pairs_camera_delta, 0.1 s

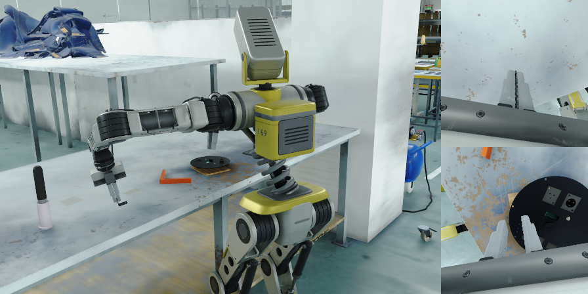R -39 -1 1967, -10 100 -1, -55 -5 84, 24. L -367 180 1574, 21 91 35, 92 -31 25, 2. Base. Camera 649, -3 -96 -27

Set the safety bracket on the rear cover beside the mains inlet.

R: position x=-16 y=-5 z=-18 rotation rx=-8.2 ry=+20.4 rz=+1.5 | L: position x=+30 y=-20 z=+43 rotation rx=+1.6 ry=-2.8 rz=-6.5 grip=-2
